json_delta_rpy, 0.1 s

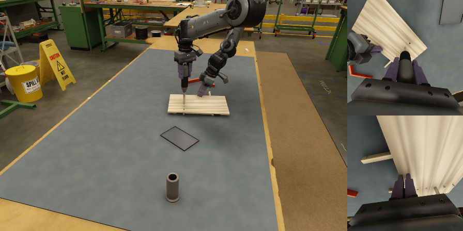R 262 -88 36, 37 9 -93, -23 97 0, 8. L 327 24 185, -1 0 -100, 68 73 -1, 34. Base. Camera 83 1053 626, 24 -81 -54, -96 -28 1

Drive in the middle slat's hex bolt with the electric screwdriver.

{"right": {"grip": 0.10}, "left": {"position": {"x": -0.1, "y": 0.0, "z": -0.7}, "grip": 0.26}}
